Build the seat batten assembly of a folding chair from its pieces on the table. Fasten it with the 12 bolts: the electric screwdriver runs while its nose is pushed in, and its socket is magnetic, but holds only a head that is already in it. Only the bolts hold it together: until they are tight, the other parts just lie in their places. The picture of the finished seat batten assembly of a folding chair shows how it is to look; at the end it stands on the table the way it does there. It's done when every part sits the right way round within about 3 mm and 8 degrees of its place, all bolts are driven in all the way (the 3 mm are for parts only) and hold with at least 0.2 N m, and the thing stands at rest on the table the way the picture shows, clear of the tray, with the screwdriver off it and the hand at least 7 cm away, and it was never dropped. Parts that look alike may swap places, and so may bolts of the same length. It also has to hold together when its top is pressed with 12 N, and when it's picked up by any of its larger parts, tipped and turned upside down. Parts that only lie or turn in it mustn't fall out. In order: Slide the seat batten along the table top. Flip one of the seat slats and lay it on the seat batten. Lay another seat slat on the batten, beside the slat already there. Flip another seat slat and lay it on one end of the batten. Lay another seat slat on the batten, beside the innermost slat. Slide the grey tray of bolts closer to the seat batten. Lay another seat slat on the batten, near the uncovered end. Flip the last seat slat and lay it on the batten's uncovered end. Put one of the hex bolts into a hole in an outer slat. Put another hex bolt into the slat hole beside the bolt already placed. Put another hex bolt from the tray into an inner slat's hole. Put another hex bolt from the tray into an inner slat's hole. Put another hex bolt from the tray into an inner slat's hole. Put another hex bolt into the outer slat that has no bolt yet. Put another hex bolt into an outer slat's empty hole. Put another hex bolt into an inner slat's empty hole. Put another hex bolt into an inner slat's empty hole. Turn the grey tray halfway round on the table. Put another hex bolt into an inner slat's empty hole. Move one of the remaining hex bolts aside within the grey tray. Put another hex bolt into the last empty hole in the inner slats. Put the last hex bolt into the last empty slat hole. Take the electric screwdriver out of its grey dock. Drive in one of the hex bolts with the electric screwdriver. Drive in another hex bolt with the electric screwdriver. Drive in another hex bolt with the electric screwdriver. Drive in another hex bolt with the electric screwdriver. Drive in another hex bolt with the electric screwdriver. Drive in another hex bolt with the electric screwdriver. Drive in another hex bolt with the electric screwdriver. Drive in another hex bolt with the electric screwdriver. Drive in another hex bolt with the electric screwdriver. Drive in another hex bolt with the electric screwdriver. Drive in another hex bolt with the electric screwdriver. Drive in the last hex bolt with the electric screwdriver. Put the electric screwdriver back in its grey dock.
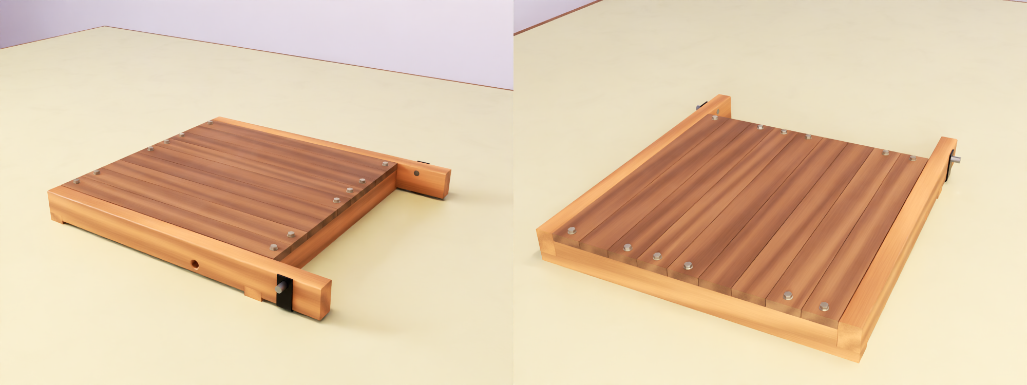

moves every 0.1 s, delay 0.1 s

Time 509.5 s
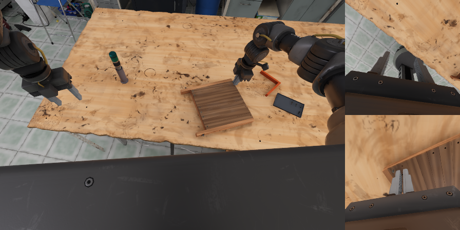C565 R586667376497600500506500400005e603575322 L406617319500600500595500532060e357535288

R503503499
R503504500
R503504501
R504504500
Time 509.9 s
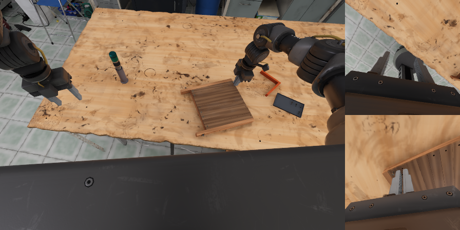C565 R587668376497600500506500400005e603576322 L406617319500600500595500532060e356535288

R503503500
R503504499
R502504499
R501505500
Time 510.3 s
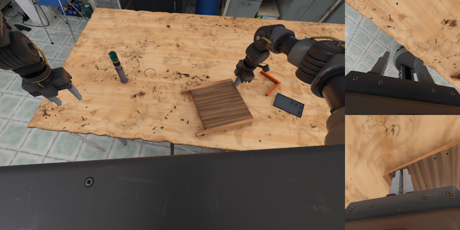C565 R588670376496600500506500400005e603576322 L406617319500600500595500532060e357535288

R500500500
hold
hold
hold
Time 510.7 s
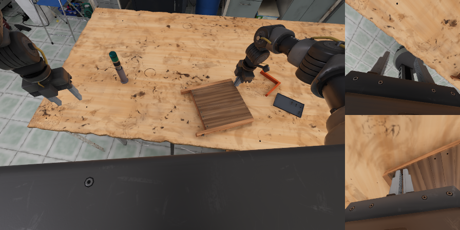C565 R588670376497600500506500400005e603576322 L406617319500600500595500532060e357535288

hold
hold
hold
R501500500
R501501500
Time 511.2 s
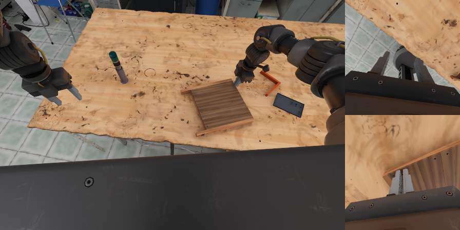C565 R588670376497600500506500400005e603576322 L406617319500600500595500532060e357535288

R501502500
R500502500
R499502500
hold
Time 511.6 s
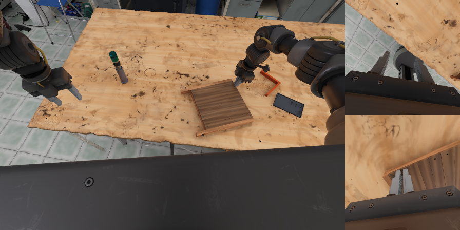C565 R589670377497600500505500400005e603577322 L406617319500600500595500532060e357535289

R498502500500500501500
R497502499
R497502499500500503500
R497503499499500506500
R499504500499500512500
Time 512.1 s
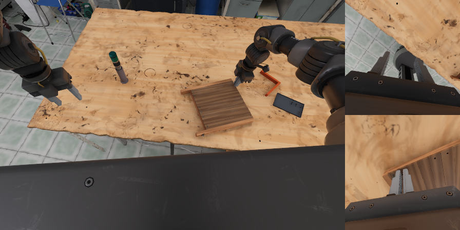C565 R588670376494600500505501400005e603577322 L406617319500600500595500532060e357535288

R499504499499500517500
R501505499498500519500
R501506499497500519500
R501505500499500513500
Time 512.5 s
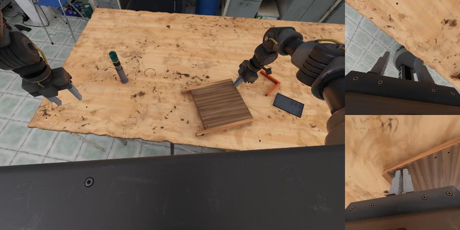C565 R588670377470595499505500400005e598578324 L406617320500600500595500532060e356535289

R500504501500500504500
hold
hold
hold
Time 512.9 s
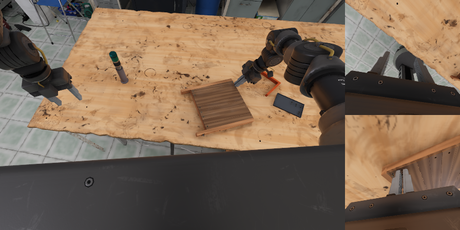C565 R589670376462593498505500400005e596579325 L406617320500600500595500532060e357535289

hold
R500503501
R500501501
R500500500500500499500e512498496
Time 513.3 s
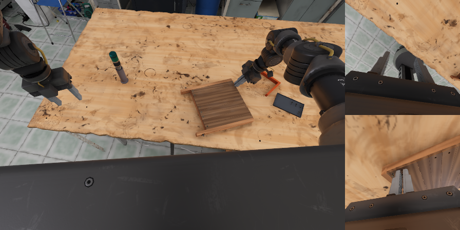C565 R588670376462593498505500400005e596579325 L406617319500600500595500532060e357535289

R499498500501500496500
R498495500501500491500
R497493500501500486500
R496494500501500484500
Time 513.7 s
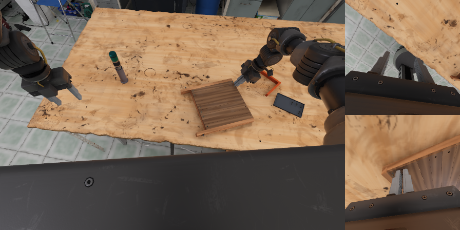C565 R588669376471596499505500400005e604577321 L406617319500600500595500532060e356535288

R495495501501500483500
R495496501501500486500
R496496501501499489500
R499497499501499494500
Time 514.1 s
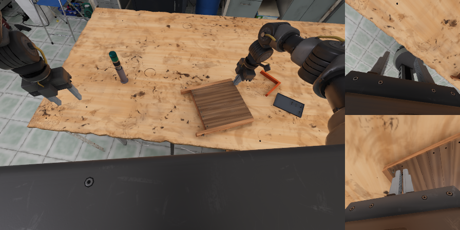C565 R586667376492600500505500400005e604576322 L406617319500600500595500532060e357535288

R500499499501500497500
hold
hold
R500500500
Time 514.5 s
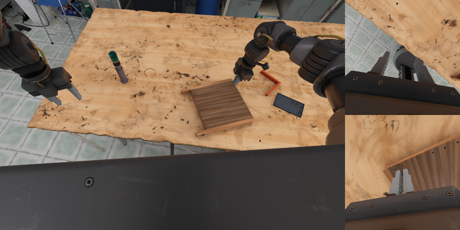C565 R586666376497600501505501400005e604575322 L406617319500600500595500532060e356535288

hold
hold
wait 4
R502502500499500500500
R503504500
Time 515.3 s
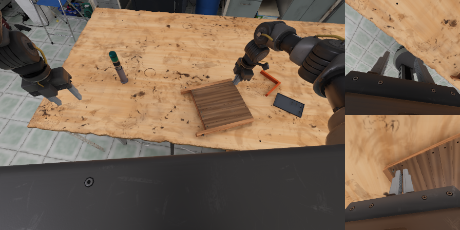C565 R586666376497600501505501400005e604575322 L406617319500600500595500532060e357535288

R503505501
R504505501
R504504500
R504504500
